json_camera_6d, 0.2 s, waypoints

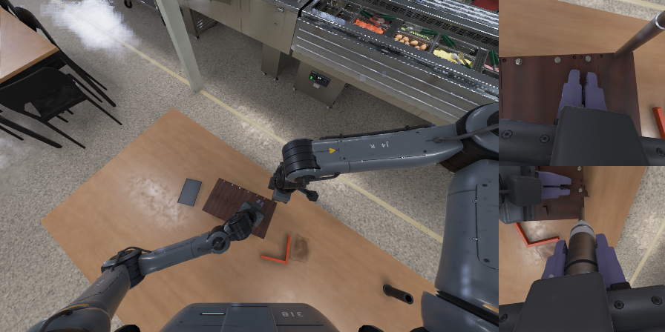R 107 102 623, -2 38 92, 27 -89 37, 34. L 46 175 763, 38 -18 91, 80 55 -22, 8. Base. Head 0 68. Camera 947, 0 -38 -93
{"right": {"position": [0.107, 0.102, 0.623], "rotation": [-0.962, -0.258, 0.088, 0.272, -0.888, 0.370], "gripper": 0.034}, "left": {"position": [0.046, 0.175, 0.763], "rotation": [0.461, -0.815, -0.350, 0.803, 0.551, -0.225], "gripper": 0.008}, "base": [0.000, 0.000, 0.000], "head": [0.001, 1.186]}

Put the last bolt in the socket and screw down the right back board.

{"right": {"position": [0.107, 0.103, 0.626], "rotation": [-0.962, -0.257, 0.088, 0.271, -0.890, 0.367], "gripper": 0.000}, "left": {"position": [0.046, 0.176, 0.766], "rotation": [0.460, -0.815, -0.352, 0.803, 0.551, -0.226], "gripper": 0.009}, "base": [0.000, 0.000, 0.000], "head": [0.001, 1.186]}
